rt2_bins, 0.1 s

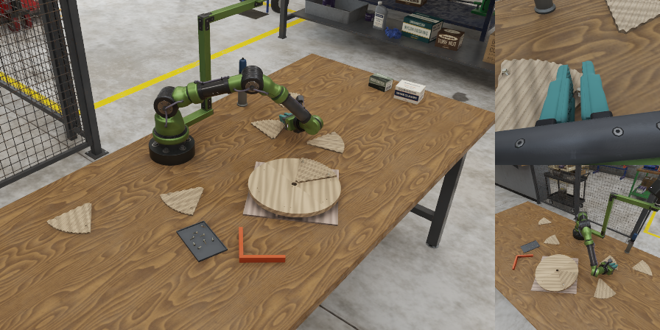R 188 439 41, -87 36 -34, 34 93 12, 13. Camera 1272 -1065 1079, -53 63 -57, 76 65 2

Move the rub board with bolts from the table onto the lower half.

0 128 128 130 136 118 133 110
